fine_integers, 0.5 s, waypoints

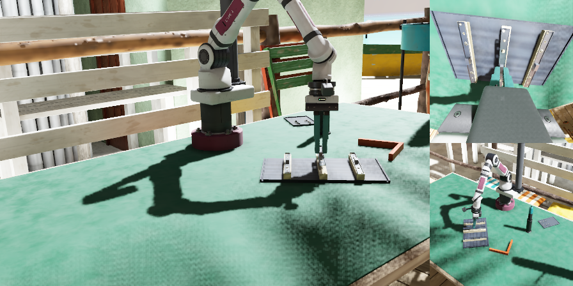R 421 22 63, 10 -12 -99, 72 69 -1, 7. Camera 1165 -850 396, -78 56 -26, 60 80 -5
42116,2153,6310,11716,27591,-1088,658

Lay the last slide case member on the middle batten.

42152,2445,4679,11666,27574,-895,0
